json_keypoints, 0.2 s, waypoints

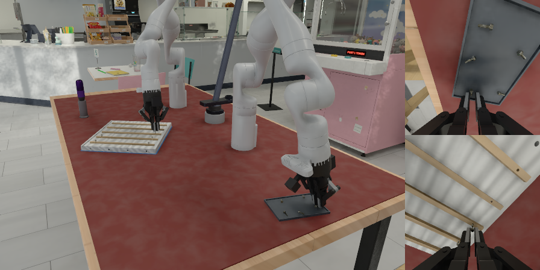R 345 99 64, 1 20 -98, -100 0 -1, 6. L 119 774 30, -29 0 -96, 2 -100 0, 10. Camera 730 1251 489, -44 -82 -36, -88 47 0
{"right": {"points": [343.1, 74.7, 181.4, 357.8, 98.8, 64.0, 331.8, 98.7, 63.7]}, "left": {"points": [154.6, 773.9, 145.1, 119.6, 758.8, 30.4, 119.0, 788.4, 30.5]}}

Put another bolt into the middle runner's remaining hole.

{"right": {"points": [343.1, 74.7, 181.5, 354.8, 98.7, 64.1, 334.6, 98.7, 63.8]}, "left": {"points": [154.5, 773.7, 144.0, 119.5, 763.5, 29.3, 119.1, 783.5, 29.4]}}
